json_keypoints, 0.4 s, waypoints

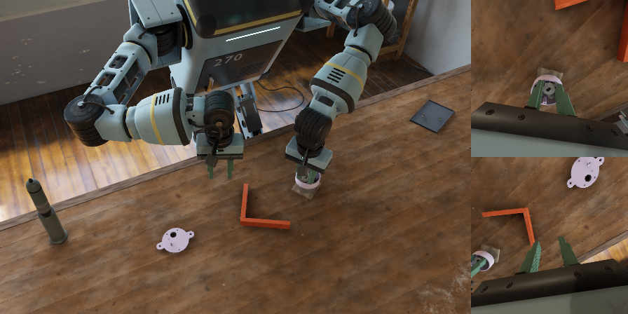R 448 -234 893, 0 0 -100, -41 -91 0, 36. L 511 -5 830, -6 9 -99, -85 -53 1, 24. Base. Camera 1139 -537 1727, -62 31 -72, 44 90 1
{"right": {"points": [448.4, -233.7, 1012.7, 459.6, -208.4, 892.6, 436.7, -259.8, 892.8]}, "left": {"points": [517.8, -15.3, 948.9, 491.7, -16.8, 829.7, 529.3, 6.8, 829.5]}, "base": [0.0, 0.0, 0.000]}

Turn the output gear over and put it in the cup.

{"right": {"points": [448.5, -233.9, 1012.4, 459.5, -208.6, 892.3, 436.6, -260.0, 892.5]}, "left": {"points": [517.2, -16.1, 948.6, 502.6, -12.3, 829.1, 519.6, -1.6, 829.1]}, "base": [0.0, 0.3, 0.000]}
